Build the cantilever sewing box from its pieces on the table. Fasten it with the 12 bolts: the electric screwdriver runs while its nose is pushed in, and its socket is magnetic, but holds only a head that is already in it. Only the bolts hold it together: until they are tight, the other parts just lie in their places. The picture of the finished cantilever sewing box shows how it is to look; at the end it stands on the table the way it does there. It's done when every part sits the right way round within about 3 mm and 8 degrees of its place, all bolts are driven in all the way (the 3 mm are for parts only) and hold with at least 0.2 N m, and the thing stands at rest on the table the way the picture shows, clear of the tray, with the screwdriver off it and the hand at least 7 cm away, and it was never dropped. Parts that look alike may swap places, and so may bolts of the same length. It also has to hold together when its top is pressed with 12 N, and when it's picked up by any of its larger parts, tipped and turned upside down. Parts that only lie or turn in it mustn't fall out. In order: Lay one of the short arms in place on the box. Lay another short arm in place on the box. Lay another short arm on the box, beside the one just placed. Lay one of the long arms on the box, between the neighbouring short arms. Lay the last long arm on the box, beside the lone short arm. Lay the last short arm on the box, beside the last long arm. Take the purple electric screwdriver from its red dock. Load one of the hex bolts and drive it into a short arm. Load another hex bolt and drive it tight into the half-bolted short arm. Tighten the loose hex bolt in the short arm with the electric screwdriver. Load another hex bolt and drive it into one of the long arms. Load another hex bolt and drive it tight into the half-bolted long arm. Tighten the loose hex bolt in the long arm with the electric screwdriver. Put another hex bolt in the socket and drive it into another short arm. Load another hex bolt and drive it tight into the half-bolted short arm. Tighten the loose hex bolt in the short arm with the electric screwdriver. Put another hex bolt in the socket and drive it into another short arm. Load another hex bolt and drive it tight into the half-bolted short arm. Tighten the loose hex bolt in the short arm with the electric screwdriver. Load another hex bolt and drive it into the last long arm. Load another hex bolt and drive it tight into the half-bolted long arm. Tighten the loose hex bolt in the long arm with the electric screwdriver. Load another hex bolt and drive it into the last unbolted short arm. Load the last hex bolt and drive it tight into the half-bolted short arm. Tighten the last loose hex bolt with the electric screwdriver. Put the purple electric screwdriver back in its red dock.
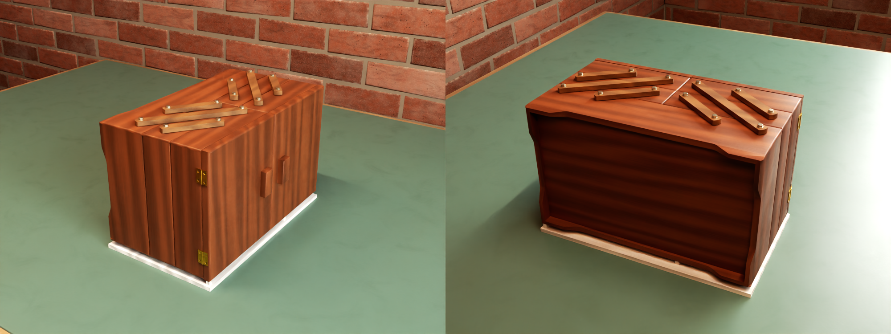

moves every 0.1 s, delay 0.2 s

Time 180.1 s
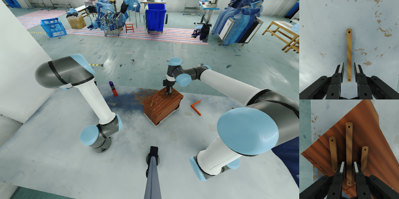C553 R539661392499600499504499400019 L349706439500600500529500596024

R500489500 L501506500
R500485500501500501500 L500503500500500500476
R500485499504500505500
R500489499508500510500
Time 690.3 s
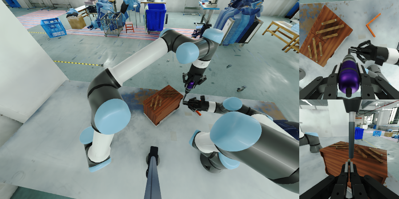C553 R567655362406515531532501595003 L564614364499600500598501479036

hold
R500500500
hold
hold
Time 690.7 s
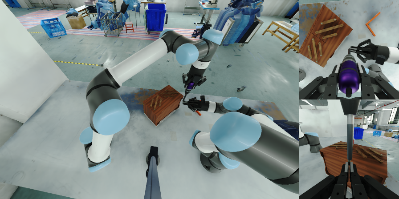C553 R567655362406516531532501595003 L564614364500600500598500479036

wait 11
L500500499
L500500498
hold
hold
hold
hold
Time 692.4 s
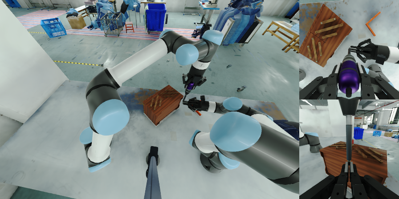C553 R566655362406516531532501595003 L564614363500600500598500479036

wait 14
L501500500
L501501500
hold
L500500499
L500500499
L500501500
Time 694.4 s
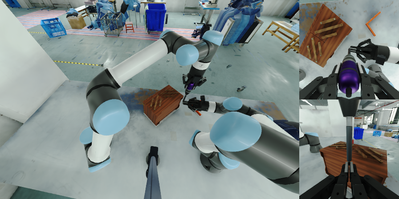C553 R567655362406516531532501595003 L564615363499600500598501479036

L501501500
hold
hold
L500500500
